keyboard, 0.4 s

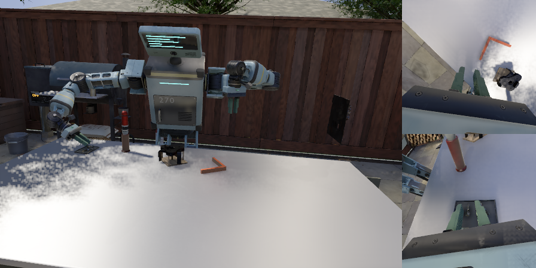R -606 479 1390, 82 57 -3, -3 0 -100, 28. L 171 251 1311, 0 100 0, -86 0 -50, 22. Base. Camera 522, 1 28 96, 100 -5 0

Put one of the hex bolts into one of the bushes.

R> a2 r1
